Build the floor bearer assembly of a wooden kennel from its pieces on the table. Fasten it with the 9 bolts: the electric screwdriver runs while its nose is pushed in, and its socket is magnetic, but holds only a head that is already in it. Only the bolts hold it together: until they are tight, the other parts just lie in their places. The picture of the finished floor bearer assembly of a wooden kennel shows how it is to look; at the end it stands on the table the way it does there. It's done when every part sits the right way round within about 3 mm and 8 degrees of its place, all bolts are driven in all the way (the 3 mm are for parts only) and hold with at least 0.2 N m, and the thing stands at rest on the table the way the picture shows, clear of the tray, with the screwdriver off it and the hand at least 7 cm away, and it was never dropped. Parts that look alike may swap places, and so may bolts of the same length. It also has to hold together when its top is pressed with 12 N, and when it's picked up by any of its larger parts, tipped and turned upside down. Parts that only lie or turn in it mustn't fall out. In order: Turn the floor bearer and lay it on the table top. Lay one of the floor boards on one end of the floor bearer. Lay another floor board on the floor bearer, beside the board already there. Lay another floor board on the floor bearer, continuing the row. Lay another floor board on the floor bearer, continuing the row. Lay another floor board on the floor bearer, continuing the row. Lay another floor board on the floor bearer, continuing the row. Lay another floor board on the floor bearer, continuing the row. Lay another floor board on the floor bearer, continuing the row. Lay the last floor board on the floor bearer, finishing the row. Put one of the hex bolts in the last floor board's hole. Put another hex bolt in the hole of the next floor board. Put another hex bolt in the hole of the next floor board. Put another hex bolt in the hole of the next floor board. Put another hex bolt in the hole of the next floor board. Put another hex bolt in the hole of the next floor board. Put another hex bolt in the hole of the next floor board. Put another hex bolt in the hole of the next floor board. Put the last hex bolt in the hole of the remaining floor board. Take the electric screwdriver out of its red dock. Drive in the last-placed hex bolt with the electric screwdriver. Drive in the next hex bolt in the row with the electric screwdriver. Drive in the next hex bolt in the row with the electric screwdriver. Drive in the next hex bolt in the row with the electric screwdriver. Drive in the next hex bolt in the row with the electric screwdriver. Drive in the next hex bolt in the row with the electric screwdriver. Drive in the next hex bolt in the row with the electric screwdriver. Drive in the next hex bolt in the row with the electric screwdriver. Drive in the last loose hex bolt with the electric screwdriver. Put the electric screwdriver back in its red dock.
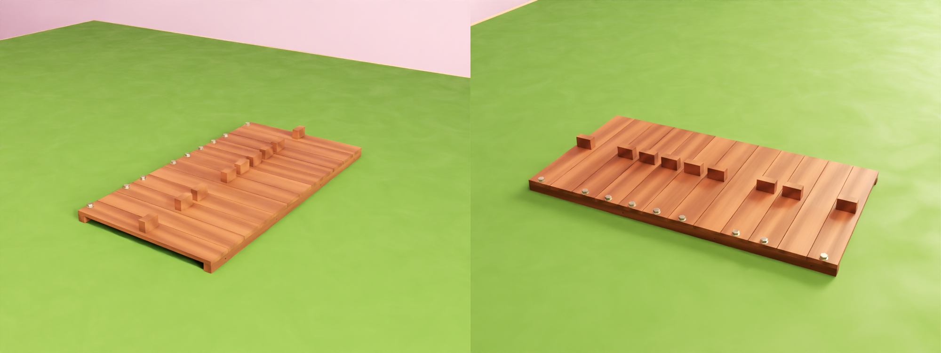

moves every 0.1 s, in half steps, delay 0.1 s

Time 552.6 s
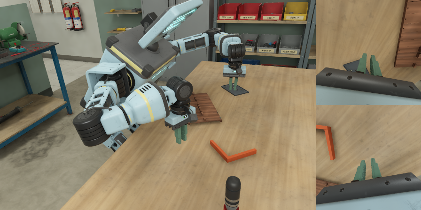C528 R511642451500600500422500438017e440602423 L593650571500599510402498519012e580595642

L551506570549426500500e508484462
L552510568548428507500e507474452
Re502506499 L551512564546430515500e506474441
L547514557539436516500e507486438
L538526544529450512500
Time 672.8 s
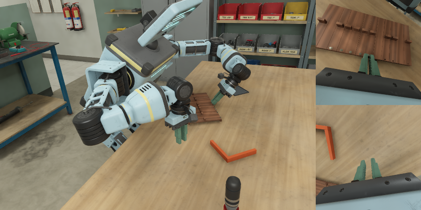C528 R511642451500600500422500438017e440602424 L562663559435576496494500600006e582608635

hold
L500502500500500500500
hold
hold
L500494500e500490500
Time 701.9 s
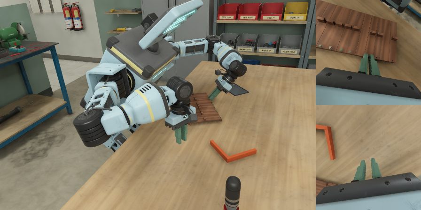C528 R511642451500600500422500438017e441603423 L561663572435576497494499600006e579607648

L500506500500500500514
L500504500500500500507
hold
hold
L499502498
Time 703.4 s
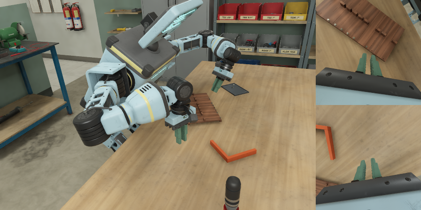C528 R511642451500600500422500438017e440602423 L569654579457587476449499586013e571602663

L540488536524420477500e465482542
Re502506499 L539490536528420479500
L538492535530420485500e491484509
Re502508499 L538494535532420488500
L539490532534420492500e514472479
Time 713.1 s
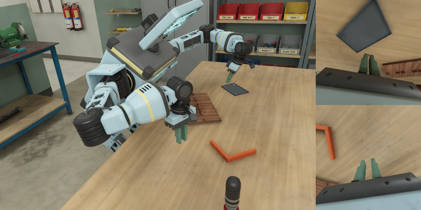C528 R511642451500600500422500438017e441603423 L593652601470594517449500414006e572593659

L464496473474580480500e481498530
L465498475469580484500
L463498476467580488500
L464500478467580492500
L466500477467580497500e471516540
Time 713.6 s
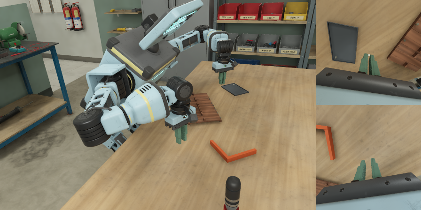C528 R511642451500600500422500438017e441603423 L583651594498600503404499472006e567594668

L466502477465580502500
L466502477466580508500
L468504476467580515500
L468506476469582518500e502508499
L468506476472582521500
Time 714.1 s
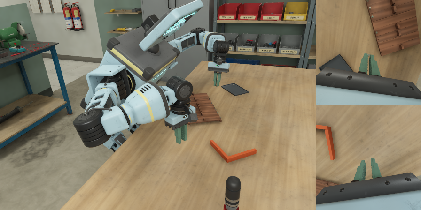C528 R511642451500600500422500438017e441603423 L573652588483595475414498552006e562600676

L467506474476580523500
L469508475481580528500
L469508475484578531500
L472514476489570528500e549508424
Re500502500 L477522480493554522500
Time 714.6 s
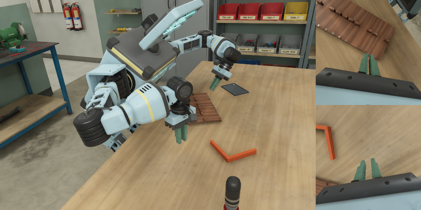C528 R511642451500600500422500438017e441603423 L564654581443581485472498596006e571602665

L485528488497536515500e527512448
L494530496499516507500
L499516498
L498512501
hold
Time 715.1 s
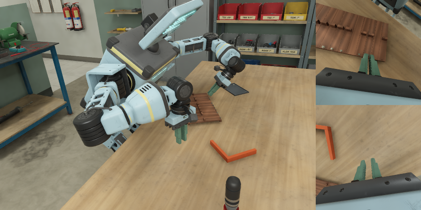C528 R511642451500600500422500438017e441603423 L561660579434575497494499600006e577604654

hold
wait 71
L502500499500502500500
L500504496
L499506494502502499500
L500506496
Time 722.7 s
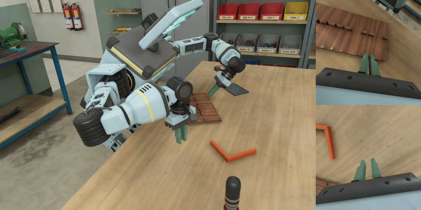C528 R511642451500600500422500438017e441603423 L561660579434575497494499600006e577605653

L501508497
L500508500
L500508500
L500506500
L500504500
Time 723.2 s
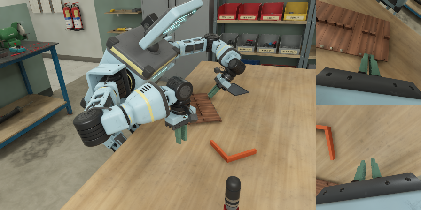C528 R511642451500600500422500438017e441603423 L561662578435576498495498600006e577605652

L498504501
L497504499
hold
hold
hold
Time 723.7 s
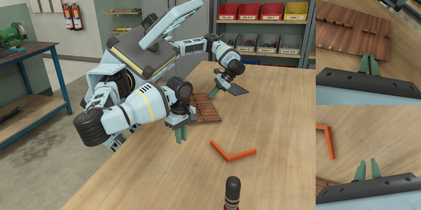C528 R511642451500600500422500438017e441603423 L561663578435576498495498600006e578606652

hold
L500500500
hold
hold
hold
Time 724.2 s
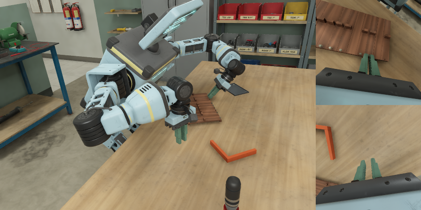C528 R511642451500600500422500438017e441603423 L561663578435576498495498600006e577606652

hold
hold
hold
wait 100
L500502500
L500504500500500500514
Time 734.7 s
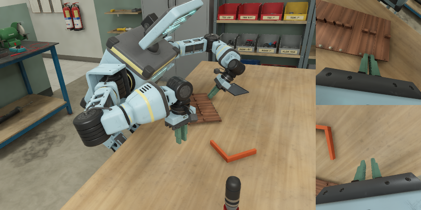C528 R511642451500600500422500438017e441603423 L561663578435576498495498600006e577606652

L500504500500500500506
hold
hold
hold
hold
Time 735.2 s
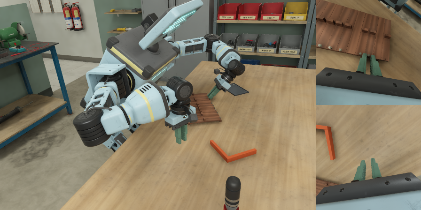C528 R511642451500600500422500438017e441603423 L561663578435576498495498600012e577606652

L500500500
L500486500
L501470502499498498500
L511460508500490491500
L525460519502478481500
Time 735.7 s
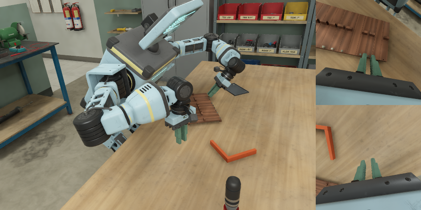C528 R511642451500600500422500438017e441603423 L561659578436576497493498600012e577605653

L543468532508462467500e466466562
L558478544512446453503
L566484550519440450500
L568486551524440450495
L568490551530440453500
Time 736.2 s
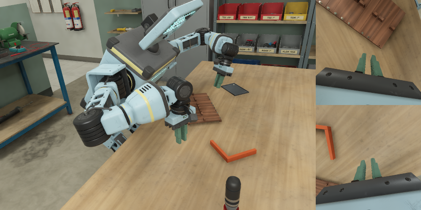C528 R511642451500600500422500438017e441603423 L573653587467593486456498590015e568599668

L567494551535438458500
L564498551539438462500e508478485
L563500549545438466500
L562502547549440473500
L562506547552440478500
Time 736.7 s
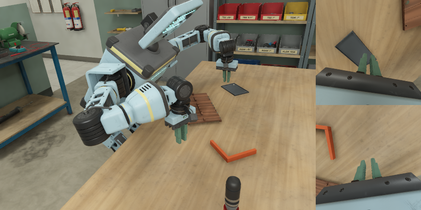C528 R511642451500600500422500438017e440602423 L593651602508598517411499546010e567594668

L561506545553440484500
L557508541551444490500e540488419
Re502506499 L545520531542456494500
L531534520530470498500e525512447
Re502504499 L514536511516486501500
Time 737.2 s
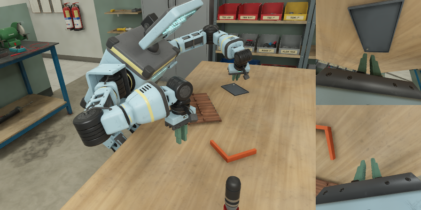C528 R511643451500600500422500438017e441602423 L607655612500581558400500499010e577592651

L505526502504496500500e506504486
Re502508499 L498520501
hold
hold
hold
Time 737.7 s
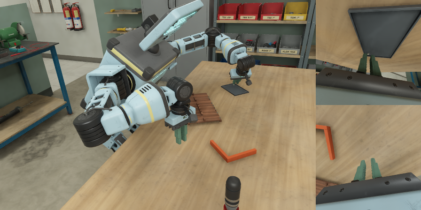C528 R511642451500600500422500438017e441603423 L608660613497579562400500495010e579595647

hold
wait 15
L499500503500502500504
L499504512500514500500
L498508523500526500500
L497512529500532500497
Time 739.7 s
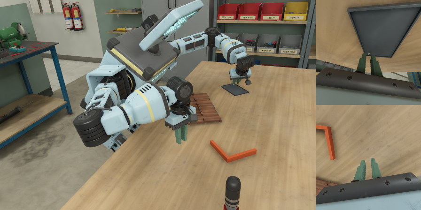C528 R511642451500600500422500438017e441603423 L608660614500579562400500500014e578595648

L496512527500530500500
L496514518500522500500
L498514510500510500500
L500514504500504500500
L501512502
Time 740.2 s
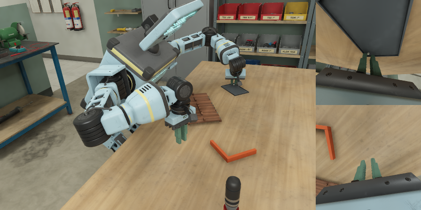C528 R511642451500600500422500438017e441603423 L607663620513579560402500521011e575597656

L500508500
hold
hold
L500506500500500500489
hold
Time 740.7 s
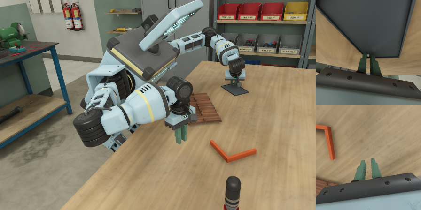C528 R511642451500600500422500438017e441603423 L607664620514579560402500522011e575597656

hold
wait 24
L501502502
L501488502
L500470500498500501500
L493452495493504504500e488478515
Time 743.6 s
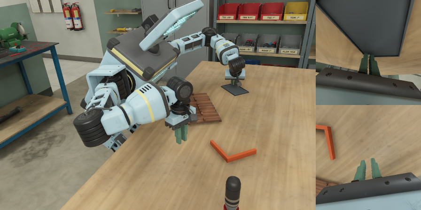C528 R511642451500600500422500438017e441603423 L607663620514579560402500522006e575597656

Re500500500 L481446489486512507500
L456456475468530516500
L435470461451546527500
L422486457447552538500
L420488453451554545500
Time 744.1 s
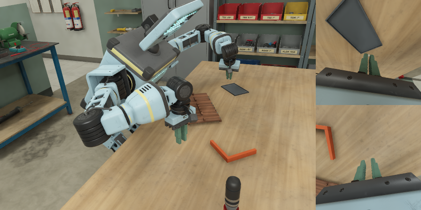C528 R511642451500600500422500438017e441603423 L597652614513594533412496547006e568593667

L419496451455556552500
L421500450459556557500
L421504450466554560500
L424508451473554561500
L425510450481554564500e541502448
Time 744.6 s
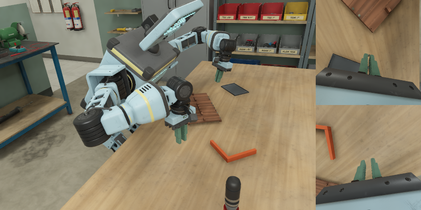C528 R511642451500600500422500438017e441603423 L575651601471596500451485586006e563598674

L433514451486550561500
L446522460493538548500
L460530473498526535500
L478530487500514518500
L494526496
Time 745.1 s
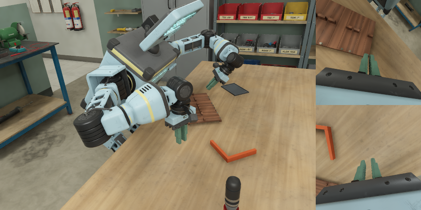C528 R511642451500600500422500438017e441603423 L561656591434575510493481598006e574601659

L500516500500500500500
hold
L500502500
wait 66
L500500500498500501500
L499502498489500501500
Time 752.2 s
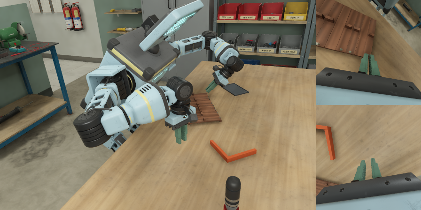C528 R511642451500600500422500438017e441603423 L560659591434574511494481598006e575602657

L497506499484500499500
L497508499488500499500
L500508500
L502508499
L500508500e499496498
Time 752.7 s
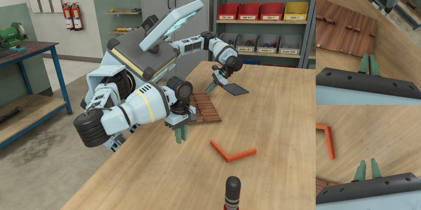C528 R511642451500600500422500438017e441603423 L560661591434575504494489599006e574604660

Re500498500 L498508501
L498506501e500496500
L498506501
hold
L498506501
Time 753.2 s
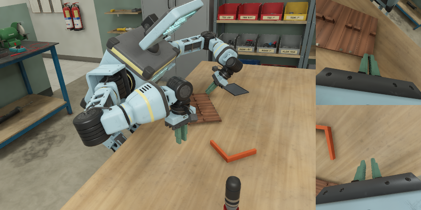C528 R511642451501600500422500438017e440602423 L560662590434575504494489599006e574603660

hold
hold
hold
hold
hold
L498504501
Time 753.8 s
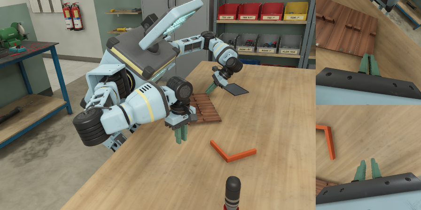C528 R511642451500600500422500438017e440602423 L560662590434575504494489599006e574603660

hold
L497504504
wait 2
L499504503
L499506503
hold
L500506500
